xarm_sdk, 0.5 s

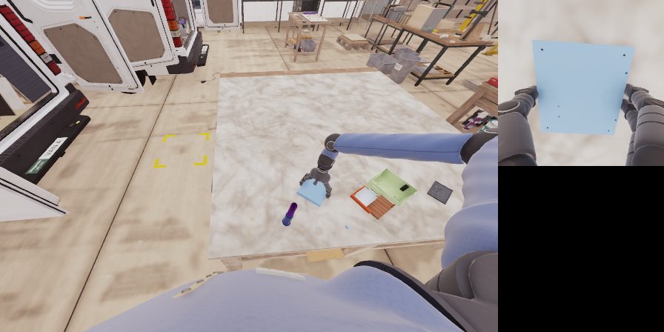R 636 -452 37, -6 -6 -100, 70 71 -8, 144, tips 0 -84 177, 15 82 178, -15 82 178. Base. Head -4 51. Camera 133 -14 934, 62 -4 -78, -7 -100 -1
arm.set_servo_cartesian([635.6, -451.8, 37.4, -175.3, -0.2, 135.7])
arm.set_gripper_position(804)
arm.move_thumb(0.0, -84.4, 177.3)
arm.move_index(15.2, 82.2, 178.4)
arm.move_middle(-15.2, 82.3, 178.3)
base.move(0.0, 0.0, 0.0)
head.move(-3.8, 51.3)

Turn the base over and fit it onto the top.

arm.set_servo_cartesian([634.8, -450.4, 130.8, -175.3, -0.2, 135.7])
arm.set_gripper_position(721)
arm.move_thumb(0.0, -48.5, 181.6)
arm.move_index(15.2, 52.4, 183.3)
arm.move_middle(-15.2, 54.7, 182.4)
base.move(0.0, 0.2, 0.0)
